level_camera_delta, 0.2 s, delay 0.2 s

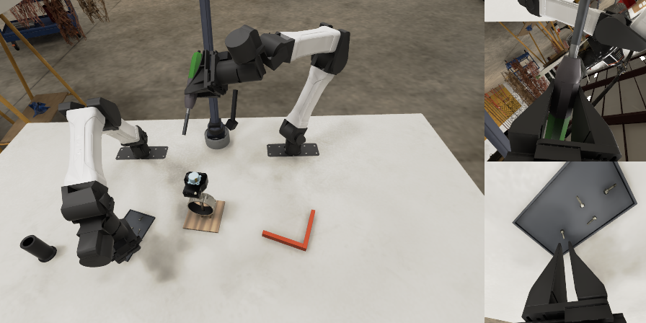R -363 674 310, 0 100 0, 75 0 66, 11. L -149 380 587, -93 25 28, -37 -72 -59, 30. Camera 717, -3 75 66, 100 3 0

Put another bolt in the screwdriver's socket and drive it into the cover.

R499512498499499500500 L501501502499501500490
